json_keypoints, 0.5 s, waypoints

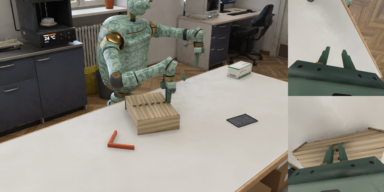R 506 -283 105, 0 -1 -100, 71 -71 0, 17. L 472 251 168, 0 0 -100, -35 94 0, 39. Base. Camera 1163 -1705 834, -45 79 -41, 87 50 0
{"right": {"points": [506.1, -282.0, 225.0, 492.6, -270.1, 105.0, 518.7, -296.2, 105.1]}, "left": {"points": [472.1, 250.9, 287.6, 461.8, 278.9, 167.6, 482.4, 223.2, 167.5]}, "base": [0.0, 0.0, 0.000]}

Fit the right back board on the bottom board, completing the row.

{"right": {"points": [506.2, -282.2, 224.0, 498.6, -275.9, 104.0, 513.0, -290.3, 104.1]}, "left": {"points": [472.2, 251.1, 287.4, 461.9, 279.0, 167.5, 482.5, 223.3, 167.4]}}
